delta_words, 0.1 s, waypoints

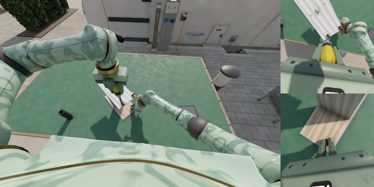R -61 657 302, -57 82 5, 9 0 100, 9. L -103 342 239, 0 100 1, 100 0 -8, 33. Base. Head 5 57. Camera 679, 0 84 55, 100 0 0

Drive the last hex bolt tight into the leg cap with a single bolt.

R down 1 tipaway 0 open 1 L left 1 down 1 tipright 1 close 33 B500500500 E502500
